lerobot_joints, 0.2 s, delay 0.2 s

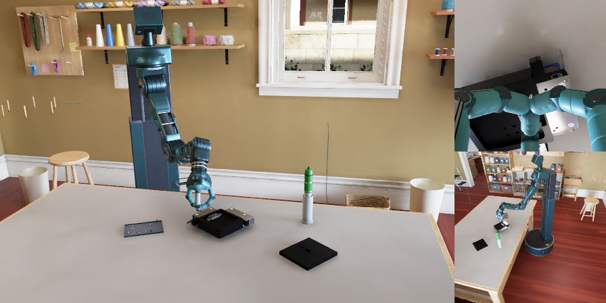R joints -15 35 82 -22 -83 -149, 604 100 842, 0 -1 -100, -94 33 0, 1, tips 0 -9 136, 8 4 136, -7 4 136. Torso joints 612. Base. Camera 2071 -161 1548, -92 24 -30, 26 97 -3
{"j1.pos": -15.3, "j2.pos": 34.9, "j3.pos": 81.8, "j4.pos": -21.8, "j5.pos": -82.6, "j6.pos": -149.5, "grip.pos": 0, "thumb_x.pos": 0.0, "thumb_y.pos": -8.9, "thumb_z.pos": 135.6, "index_x.pos": 7.6, "index_y.pos": 4.4, "index_z.pos": 135.6, "middle_x.pos": -7.0, "middle_y.pos": 4.1, "middle_z.pos": 136.0, "t1.pos": 611.6, "forward.pos": 0.0, "left.pos": 0.0, "turn_left.pos": 0.0}

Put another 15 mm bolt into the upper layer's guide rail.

{"j1.pos": -17.7, "j2.pos": 36.5, "j3.pos": 74.5, "j4.pos": -22.0, "j5.pos": -77.5, "j6.pos": -146.8, "grip.pos": 0, "thumb_x.pos": 0.0, "thumb_y.pos": -7.9, "thumb_z.pos": 135.5, "index_x.pos": 6.4, "index_y.pos": 4.3, "index_z.pos": 135.4, "middle_x.pos": -6.8, "middle_y.pos": 2.9, "middle_z.pos": 135.5, "t1.pos": 611.6, "forward.pos": 0.0, "left.pos": 0.0, "turn_left.pos": 0.0}
